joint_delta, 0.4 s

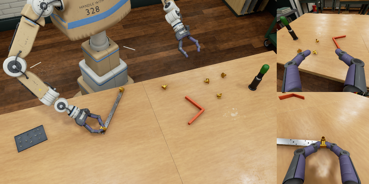R joints 25 56 -72 80 7 5 147, 462 -336 28, 72 43 -55, 52 -85 2, 4, tips 0 -11 145, 0 10 145. L joints 6 47 -26 116 -7 -41 142, 499 298 187, 87 -16 -47, -18 -98 0, 70, tips 0 44 146, 0 -43 147. Torso joints 553. Base. Camera 1005 -581 1131, -43 40 -81, 67 74 1

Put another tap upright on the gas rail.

R490504504528514456500496t500508497i500487494 L500500500501500499500501t500500500i500500500 B500500500
